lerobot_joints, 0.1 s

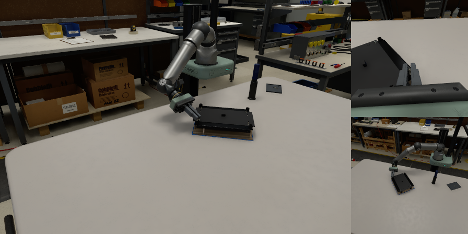R joints 47 70 -25 67 105 73 51, 566 -527 80, 90 15 -40, 17 -99 1, 6. Torso joints 497. Base. Camera 1293 -1176 576, -72 53 -46, 59 81 1
{"j1.pos": 46.7, "j2.pos": 70.3, "j3.pos": -24.8, "j4.pos": 67.2, "j5.pos": 105.3, "j6.pos": 72.5, "j7.pos": 51.1, "grip.pos": 5, "t1.pos": 496.6, "forward.pos": 0.0, "left.pos": 0.0, "turn_left.pos": 0.0}

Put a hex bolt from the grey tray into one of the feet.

{"j1.pos": 47.1, "j2.pos": 70.7, "j3.pos": -24.1, "j4.pos": 66.9, "j5.pos": 105.8, "j6.pos": 73.0, "j7.pos": 50.9, "grip.pos": 0, "t1.pos": 496.5, "forward.pos": 0.0, "left.pos": -0.1, "turn_left.pos": 0.0}
